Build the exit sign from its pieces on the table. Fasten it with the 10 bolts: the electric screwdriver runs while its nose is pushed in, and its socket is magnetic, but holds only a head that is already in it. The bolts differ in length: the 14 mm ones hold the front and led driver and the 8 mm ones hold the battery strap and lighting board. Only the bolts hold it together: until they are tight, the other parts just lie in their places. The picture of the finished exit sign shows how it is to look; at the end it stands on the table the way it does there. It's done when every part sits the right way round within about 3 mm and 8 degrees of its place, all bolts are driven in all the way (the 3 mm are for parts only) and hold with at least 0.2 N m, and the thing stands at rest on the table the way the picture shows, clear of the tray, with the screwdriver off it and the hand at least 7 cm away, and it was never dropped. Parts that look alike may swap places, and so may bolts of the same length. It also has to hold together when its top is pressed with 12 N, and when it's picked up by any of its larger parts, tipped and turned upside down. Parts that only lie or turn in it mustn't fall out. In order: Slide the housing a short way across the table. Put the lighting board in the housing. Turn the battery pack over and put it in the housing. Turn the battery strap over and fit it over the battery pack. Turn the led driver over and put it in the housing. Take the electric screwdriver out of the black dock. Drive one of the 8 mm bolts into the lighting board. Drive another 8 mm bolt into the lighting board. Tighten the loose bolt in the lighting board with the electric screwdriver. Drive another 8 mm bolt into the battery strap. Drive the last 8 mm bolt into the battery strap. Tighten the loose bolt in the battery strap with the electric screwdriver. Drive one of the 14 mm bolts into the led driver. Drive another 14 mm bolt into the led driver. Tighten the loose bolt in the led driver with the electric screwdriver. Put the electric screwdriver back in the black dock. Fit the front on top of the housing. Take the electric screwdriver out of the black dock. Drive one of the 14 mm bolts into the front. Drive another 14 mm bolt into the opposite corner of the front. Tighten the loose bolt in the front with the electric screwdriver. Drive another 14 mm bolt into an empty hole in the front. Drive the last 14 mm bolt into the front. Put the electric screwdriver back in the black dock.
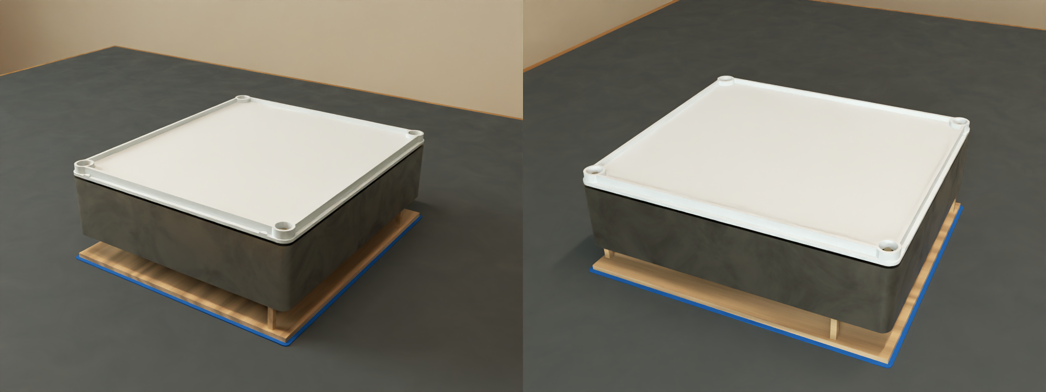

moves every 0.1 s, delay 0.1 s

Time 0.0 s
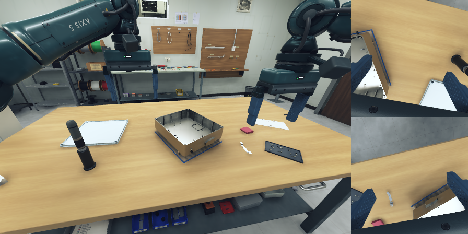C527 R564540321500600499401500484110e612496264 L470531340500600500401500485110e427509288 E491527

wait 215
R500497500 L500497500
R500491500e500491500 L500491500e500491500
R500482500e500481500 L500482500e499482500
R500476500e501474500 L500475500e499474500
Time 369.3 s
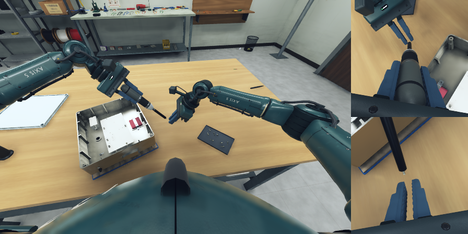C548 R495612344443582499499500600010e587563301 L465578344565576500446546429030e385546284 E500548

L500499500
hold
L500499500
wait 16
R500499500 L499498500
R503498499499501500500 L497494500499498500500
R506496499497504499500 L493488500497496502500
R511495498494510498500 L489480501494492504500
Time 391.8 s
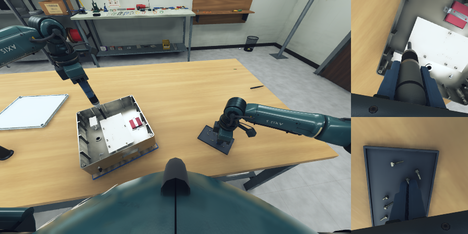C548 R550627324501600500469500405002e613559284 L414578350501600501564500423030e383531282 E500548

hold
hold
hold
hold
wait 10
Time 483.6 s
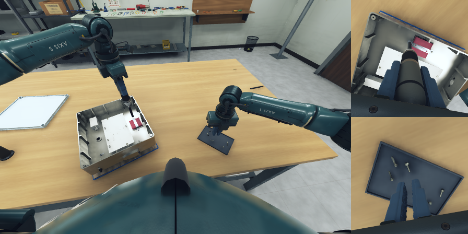C548 R548621332500600501600500502010e608558289 L447578353501600501564500423030e398531296 E500548

hold
hold
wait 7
R500501501 L500500500
R501504503500498500500 L499502501
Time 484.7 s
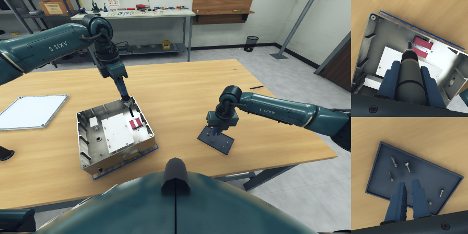C548 R548621332500600501600500502010e608558289 L447578353501600501564500423030e398531296 E500548

R501508505500495500500 L499503501
R501511508500493500500 L499503501
R501512508500494501500 L499502500
R501510506500496501500 L499502500
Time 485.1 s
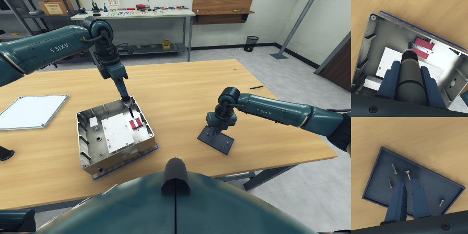C548 R548625335500600501600500509010e607559290 L447579354501600501564500423030e398532296 E500548

R501508503500498500500
R500506501
hold
R500501500
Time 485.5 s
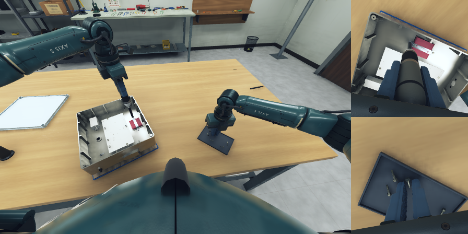C548 R548628336500600500599500512010e606560290 L446579354502600501564500423030e398532296 E500548

R500501500500500500490
hold
hold
hold
hold
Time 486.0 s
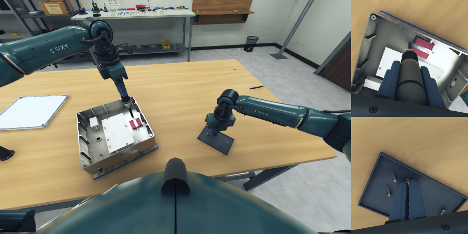C548 R548628336500600501599500512002e606560290 L447579354502600501564500423030e398532296 E500548

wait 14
L500500500
L501498499
hold
L501499499
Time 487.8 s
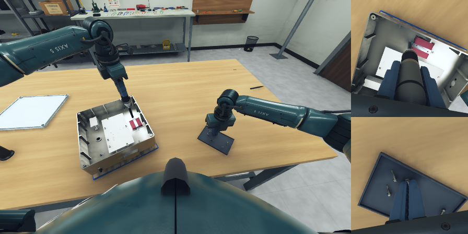C548 R548628336500600500599500512002e606560290 L447579353501600501564500423030e398532296 E500548

L501501499
L501502499
hold
L500500500
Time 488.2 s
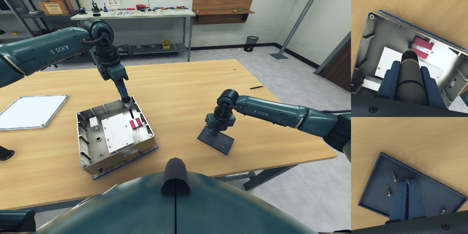C548 R548628336500600500599500512002e606560290 L447580353501600501564500423030e397532296 E500548

hold
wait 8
L501500501
hold
L501501500
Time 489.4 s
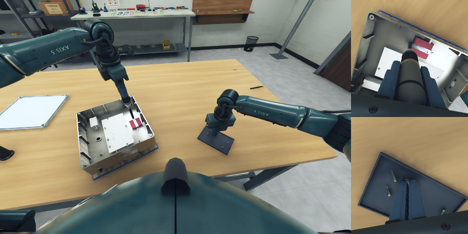C548 R548628336500600500599500512002e606560290 L447580353501600501564500423030e398532296 E500548

hold
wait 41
L500501500
L500503500
L500505500
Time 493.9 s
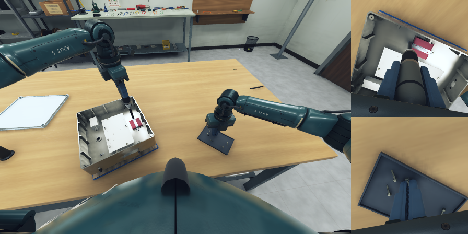C548 R548628336500600501599500512002e606560290 L447581353501600501564500423030e398532296 E500548

L500506500
hold
L499505500
L500505500
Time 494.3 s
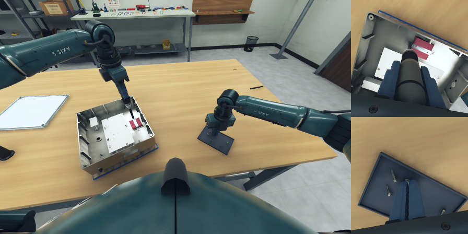C548 R548628336500600501599500512002e606560290 L447581353501600501564500423030e398533296 E500548

hold
L501505500
L500505500
hold
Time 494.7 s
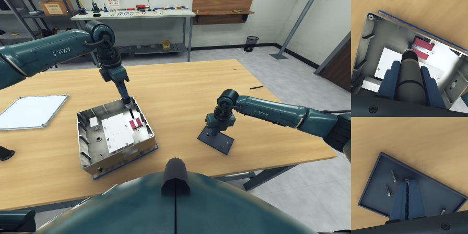C548 R548628336500600501599500512002e606560290 L447581353501600501564500423030e398533296 E500548

L499505499
hold
L500505499
hold
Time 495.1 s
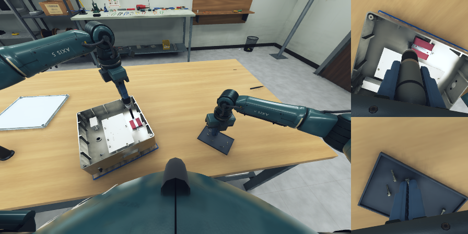C548 R548628336500600501599500512002e606560290 L447582353501600502564500423030e397533296 E500548

L501506500
hold
hold
hold
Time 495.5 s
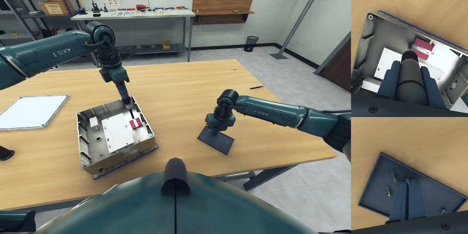C548 R548628336500600501599500512002e606560290 L447582353501600501564501423030e397533296 E500548

hold
hold
hold
L500505501
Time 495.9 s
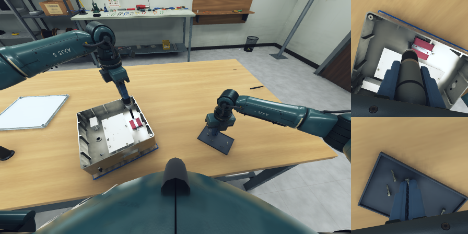C548 R548628336500600501599500512002e606560290 L447582353501600501564501423030e397533296 E500548

hold
hold
hold
hold
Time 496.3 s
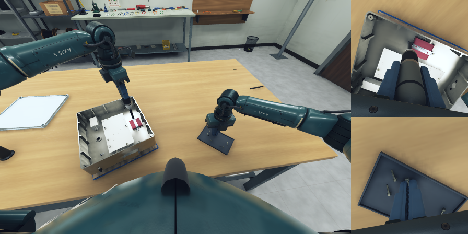C548 R548628336500600501599500512002e606560290 L447582353501600501564500423030e398533296 E500548

hold
hold
hold
hold
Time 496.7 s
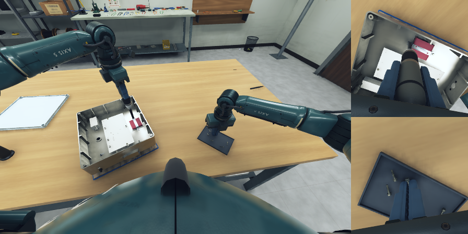C548 R548628336500600501599500512002e606560290 L447582353501600501565500424030e398533296 E500548

hold
hold
hold
hold
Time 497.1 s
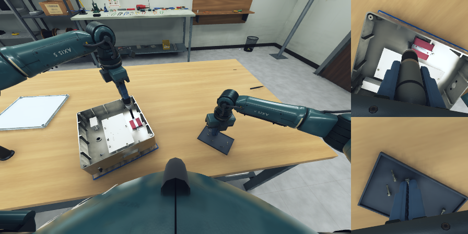C548 R548628336500600501599500512002e606560290 L447582353501600501564500423030e398533296 E500548

hold
hold
hold
hold
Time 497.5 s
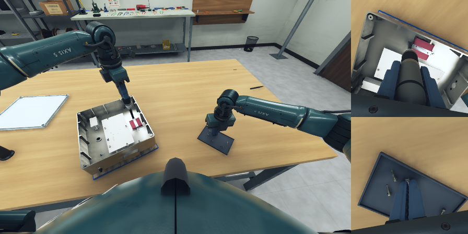C548 R548628336500600501599500512002e606560290 L447582353501600501564500423030e398533296 E500548

hold
hold
hold
hold
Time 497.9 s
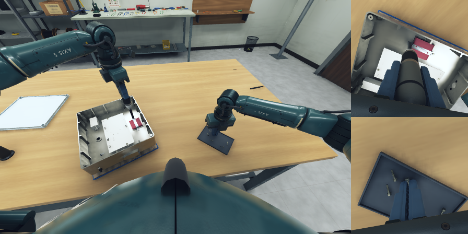C548 R548628336500600501599500512002e606560290 L447582353501600501564500423030e398533296 E500548

hold
hold
hold
hold
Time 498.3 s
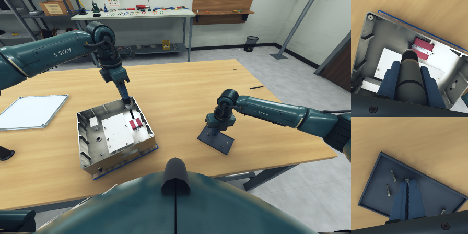C548 R548628336500600501599500512002e606560290 L447582353501600501564500423030e398533296 E500548

hold
hold
hold
R499499501 L501503500
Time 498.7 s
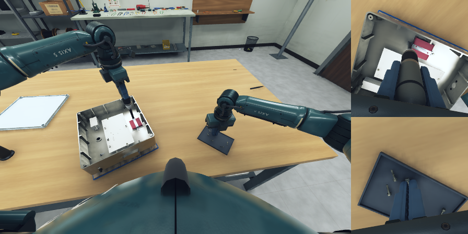C548 R548628336500600501599500512002e606560290 L447582353501600501564500423030e398533296 E500548

R499497501500499500500 L500501500
R494493502500495502500 L501496500
R487490503501490505500 L501490499
R477487503502484509500 L503484495
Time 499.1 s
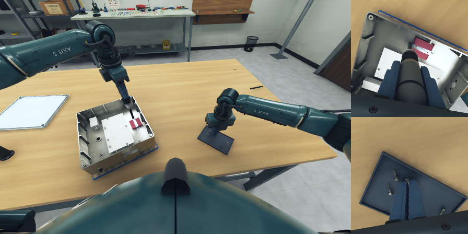C548 R547626337499600500599501514002e606560290 L447581353501600501564500423030e398533296 E500548

R468485504503477512500 L507480488
R460486505505470515500 L510485480
R454490507508465517500e489502507 L514491473
R450492507511462519500 L515496470
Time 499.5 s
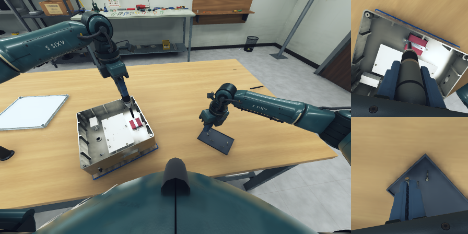C548 R535621338482598502588515545002e604559292 L450575349501600501564500423030e397530295 E500548

R447492506513461519500 L515503473
R447491506516462519500 L512509481
R449489508518465519500 L507511490
R457489508518469518500 L503509496
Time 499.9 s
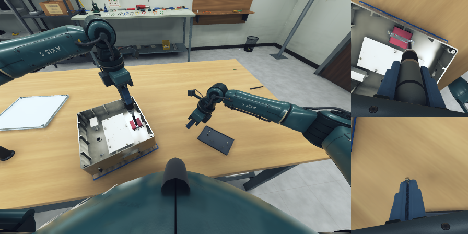C548 R513618341456590501545521587002e597563295 L456577338501600501564500423030e395531294 E500548

R464491506516475515500 L501507499
R472494504513481511500 L500504500
R479497503509487508500 L500502500
R487498503505493505500 L500500500
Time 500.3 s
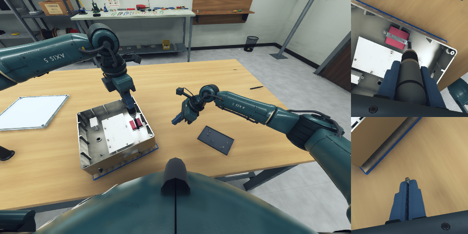C548 R497614344437578500506505600002e590568297 L457580337501600501564500423030e395533294 E500548

hold
R499500500501500500500
hold
hold
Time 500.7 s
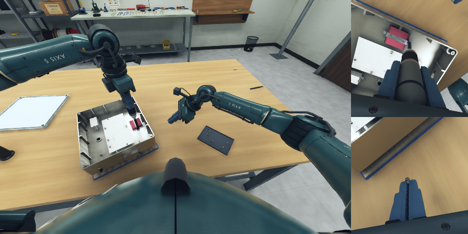C548 R494613344434575499499501600002e588569297 L457580337501600501564500423030e395533294 E500548

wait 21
L500501499
L499503499
L499504499
L500504500
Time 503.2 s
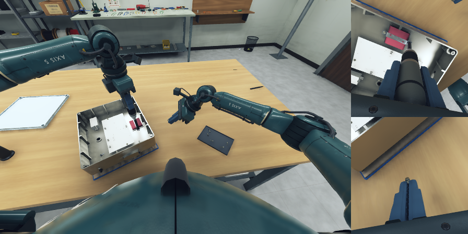C548 R494613344434575500500500600002e588569297 L456581337501600501564500423030e394533294 E500548

L500505500
L500506500
L499506500
hold
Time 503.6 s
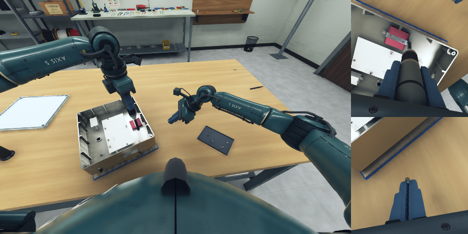C548 R494613344434575500500500600002e588569297 L456582337502600501564500423030e394533294 E500548

hold
hold
hold
hold
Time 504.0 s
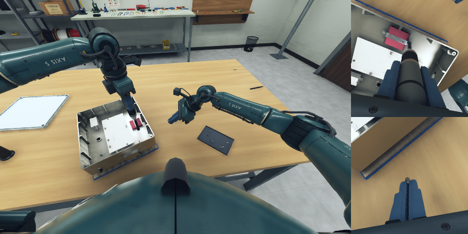C548 R494613344434575500500500600002e588569297 L456582337502600501564500423030e394534294 E500548

hold
hold
hold
hold
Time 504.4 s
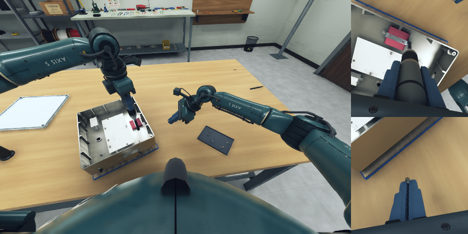C548 R494613344434575500500500600002e588569297 L456582337502600501564500423030e394534293 E500548

L500501500
L500499500
L499499500
hold
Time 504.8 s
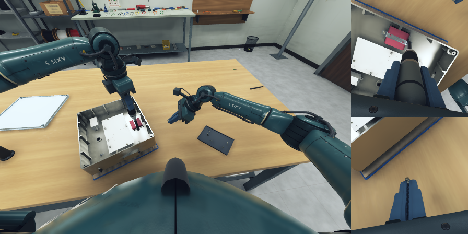C548 R494613344434575500500500600002e588569297 L456582337502600501564500423030e394533293 E500548

hold
L500500500
hold
hold
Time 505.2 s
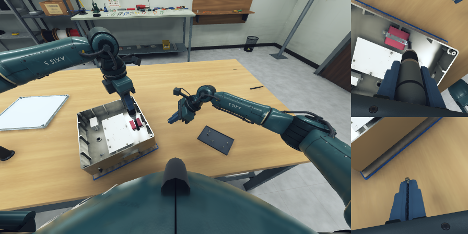C548 R494613344434575500500500600002e588569297 L456582337502600501564499423030e394533293 E500548

hold
hold
hold
L500501500
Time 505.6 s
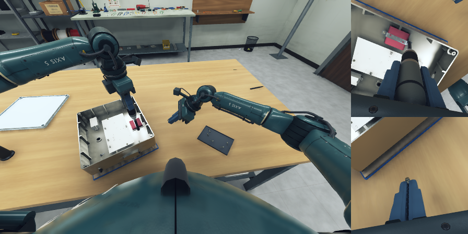C548 R494613344434575500500500600002e588569297 L456582337502600501564499423030e394533293 E500548

L500503500
L500504500
L499505500
L499505500
